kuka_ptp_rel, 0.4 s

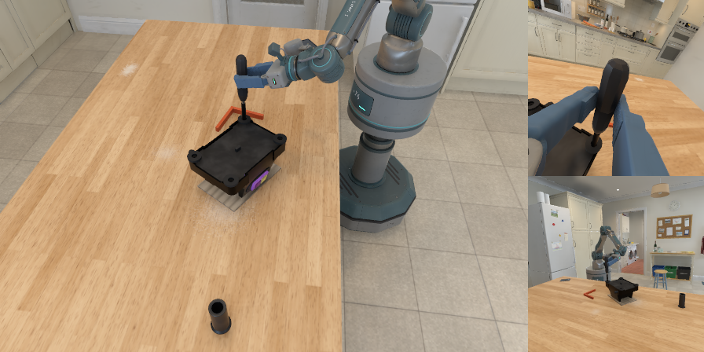R joints -30 36 94 -83 66 -55, 702 128 282, 67 -66 -34, -70 -71 0, 28. Torso joints 106. Base. Camera 992 988 858, -25 -62 -74, -93 38 0

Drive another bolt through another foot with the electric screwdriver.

PTP_REL {A1 -0.08, A2 -1.49, A3 -0.37, A4 0.83, A5 0.30, A6 -1.94}
GRIP(14.6)
